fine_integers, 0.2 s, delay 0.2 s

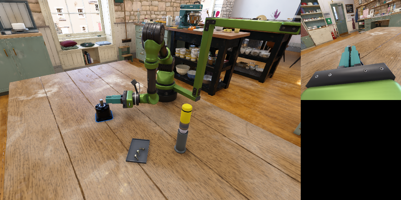R 371 -13 99, 83 -56 0, -56 -83 1, 8. Camera 601 621 494, -53 -67 -52, -79 61 1
37052,-1334,9862,18890,-5649,18758,806

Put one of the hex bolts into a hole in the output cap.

37334,-1647,9262,18896,-5654,18763,21
